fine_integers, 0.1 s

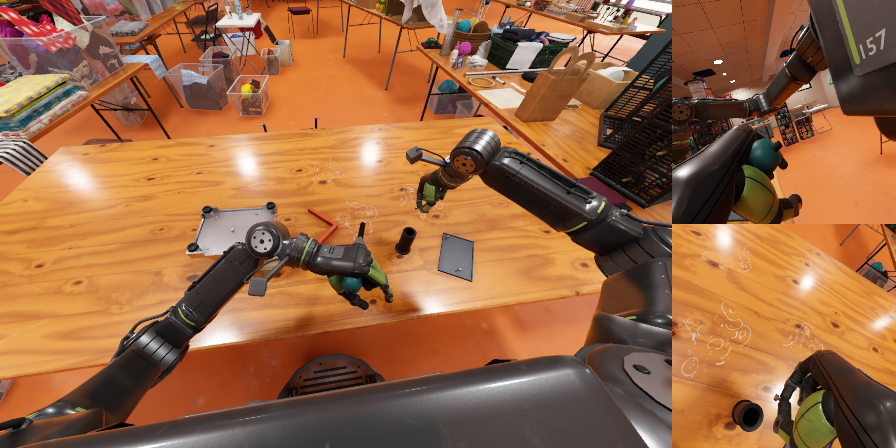R 470 -295 153, -26 15 -95, 93 -23 -29, 0, tips 17 41 106, 19 53 108, 7 45 63, -10 43 56, -22 42 51. L 228 -101 206, -47 -52 -71, 6 79 -61, 20, tips 15 -22 124, 15 -72 125, 6 -44 74, -10 -37 71, -22 -33 68. Base. Head -8 52. Camera 97 -12 612, 61 -8 -79, -14 -99 0
46991,-29455,15268,-22646,-17413,1626,0,1721,4057,10578,1898,5349,10772,687,4493,6300,-981,4282,5646,-2211,4195,5130,22847,-10066,20634,-3003,-25400,8516,2023,1500,-2235,12424,1480,-7156,12520,611,-4361,7437,-966,-3676,7109,-2152,-3335,6818,0,0,0,-1359,9037

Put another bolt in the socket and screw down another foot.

47112,-27867,15634,-20917,-18741,2025,0,1939,5096,9993,2169,4201,9913,683,4493,6296,-1078,4281,5552,-2172,4149,5165,22883,-10036,20646,-3028,-25475,8490,1985,1491,-2279,12424,1466,-7137,12519,607,-4425,7342,-1009,-4224,6005,-2150,-4129,5213,1,5,2,-1362,9036
